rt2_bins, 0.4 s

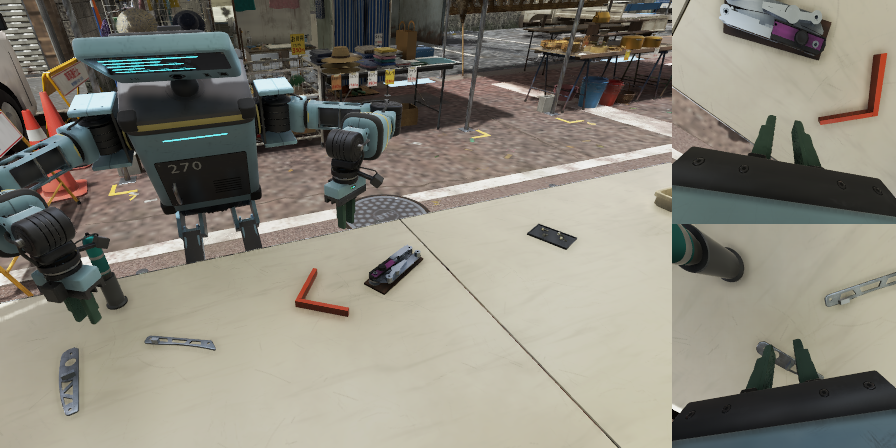R 561 -266 852, 0 0 -100, 50 87 0, 26. L 456 340 893, 0 0 -100, 53 -85 0, 24. Base. Camera 1272 64 1413, -82 25 -52, 31 95 -3

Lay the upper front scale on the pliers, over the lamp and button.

0 139 122 130 128 128 95 187 128 128 128 128 128 128 200 128 128 128
